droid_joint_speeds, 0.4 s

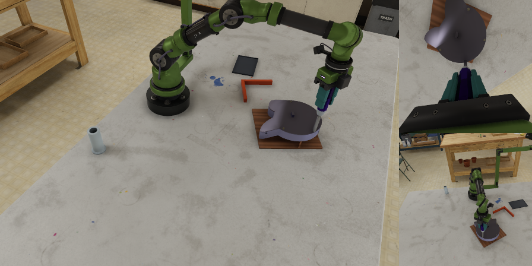R joints -2 45 1 51 -32 101 4, 552 21 193, 1 0 -100, 54 84 0, 28. Camera 542 -841 811, -31 64 -70, 90 44 1

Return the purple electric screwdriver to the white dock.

[0.00, 0.00, 0.00, 0.00, 0.00, 0.00, 0.00, 1.00]
